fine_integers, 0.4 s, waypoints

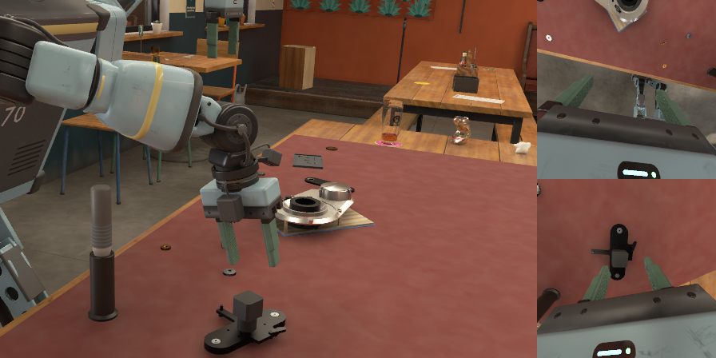R 634 -144 138, 21 10 -97, 97 -14 20, 60. L 376 336 395, 0 0 -100, 0 -100 0, 110. Base. Camera 913 -991 532, -28 91 -29, 95 31 6
63438,-14427,13803,22928,20159,3498,5968,37631,33637,39452,31408,40,-20,11000,0,0,0

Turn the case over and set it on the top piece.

62973,-14420,11441,26470,16815,178,5968,37622,33622,39485,31401,38,-10,11000,-1,1,0
